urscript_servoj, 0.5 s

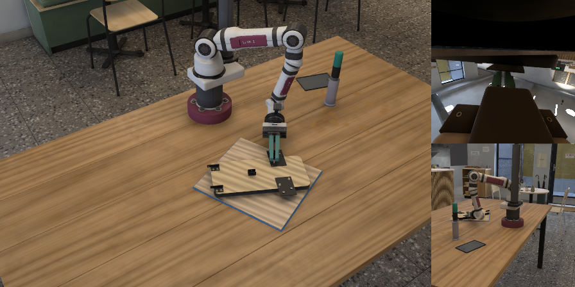R joints -38 70 125 -137 103 -14, 384 2 51, 77 -62 -15, 63 77 6, 6. Camera 1183 -754 1045, -63 42 -65, 55 83 0
servoj([-0.6592, 1.2172, 2.1807, -2.3900, 1.7893, -0.2482])
rq_move(236)

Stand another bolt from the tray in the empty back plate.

servoj([-0.6506, 1.2179, 2.1763, -2.3902, 1.7816, -0.2486])
rq_move(253)
